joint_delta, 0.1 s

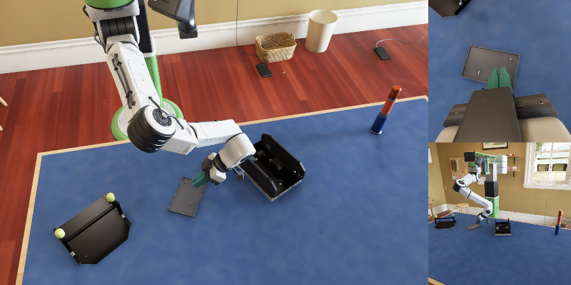R joints -5 83 -130 110 92 -90 -147, 606 176 807, -7 -65 -76, -99 11 0, 6. Torso joints 464. Base. Camera 1301 102 1819, -65 13 -75, 19 98 0

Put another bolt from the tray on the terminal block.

R555505515487547521544494 T498 B500500500
